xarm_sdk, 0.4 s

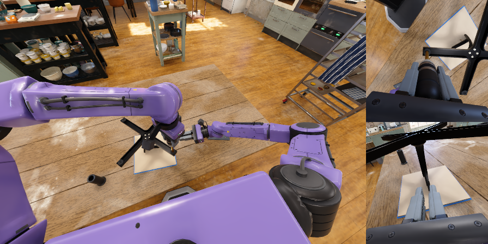R 428 -93 126, 17 95 -28, 98 -18 0, 13. L 326 -29 333, 0 0 -100, 82 57 0, 34. Base. Camera 119 -19 751, 54 -15 -83, -27 -96 0
right.set_servo_cartesian([427.5, -93.4, 126.2, 179.5, -73.9, 80.1])
right.set_gripper_position(120)
left.set_servo_cartesian([326.2, -29.1, 332.9, 179.8, 0.1, 124.7])
left.set_gripper_position(309)
base.move(0.0, 0.0, 0.0)

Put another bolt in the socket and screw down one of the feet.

right.set_servo_cartesian([427.3, -93.5, 126.3, 179.5, -73.9, 80.2])
left.set_servo_cartesian([326.0, -29.0, 326.4, 179.8, 0.1, 124.5])
left.set_gripper_position(2)
